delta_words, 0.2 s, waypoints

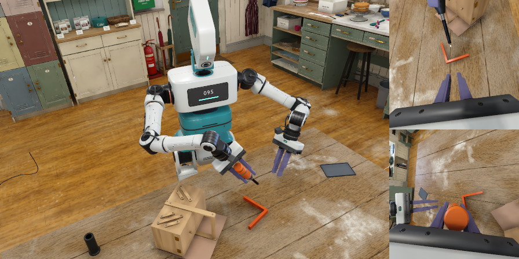R 153 848 927, 57 81 12, -75 57 -33, 36. L 299 933 1037, -33 90 -27, -56 4 82, 20. Base. Camera 1854, -4 55 84, 100 8 0

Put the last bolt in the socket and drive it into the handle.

R left 130 up 40 near 10 tipnear 10 tipleft 11 close 36 L right 35 up 50 away 40 tipaway 13 cw 7 tipright 18 B500500500
